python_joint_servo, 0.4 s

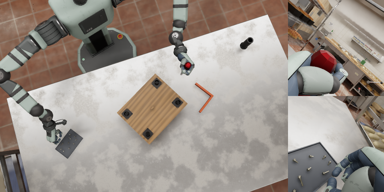R joints 137 75 14 100 32 27 -19, 486 -511 52, 23 14 -96, 62 -78 3, 0, tips 15 31 91, 16 48 92, 5 36 62, -8 34 55. L joints 136 52 22 113 -33 32 13, 613 198 369, 57 -82 6, -82 -57 -4, 0, tips 30 -53 86, 16 -29 61, 4 -28 61, -7 -25 56. Torso joints 677. Base. Camera 725 -89 1418, -13 8 -99, 55 83 0
right.servo_j([2.395, 1.311, 0.247, 1.752, 0.557, 0.464, -0.338])
right.gripper.move(0.000)
right.move_thumb(0.015, 0.031, 0.091)
right.move_index(0.016, 0.048, 0.092)
right.move_middle(0.005, 0.036, 0.062)
right.move_ring(-0.008, 0.034, 0.055)
left.servo_j([2.366, 0.909, 0.389, 1.979, -0.574, 0.555, 0.228])
left.gripper.move(0.000)
left.move_thumb(0.030, -0.053, 0.086)
left.move_index(0.016, -0.029, 0.061)
left.move_middle(0.004, -0.028, 0.061)
left.move_ring(-0.007, -0.025, 0.056)
torso.move(0.677)
base.move(0.000, 0.000, 0.000)

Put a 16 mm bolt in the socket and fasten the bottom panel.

right.servo_j([2.131, 1.111, 0.448, 1.806, 0.871, 0.625, 0.537])
left.servo_j([2.373, 0.910, 0.387, 1.981, -0.566, 0.554, 0.229])
left.move_thumb(0.028, -0.063, 0.080)
left.move_index(0.018, -0.038, 0.045)
left.move_middle(0.005, -0.037, 0.047)
left.move_ring(-0.008, -0.034, 0.040)
